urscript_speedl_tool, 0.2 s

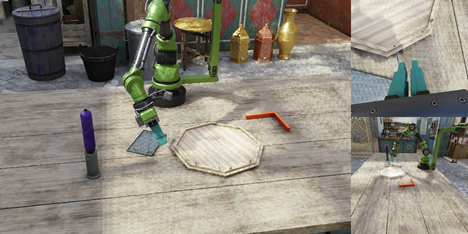R -41 700 1060, 43 87 -23, 11 -30 -95, 11. Camera 1527, 0 50 87, 100 -1 0

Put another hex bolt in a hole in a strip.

speedl(in_tool([-0.060, -0.037, -0.020, -0.10, 0.35, 0.61]), a=5)
rq_move(225)
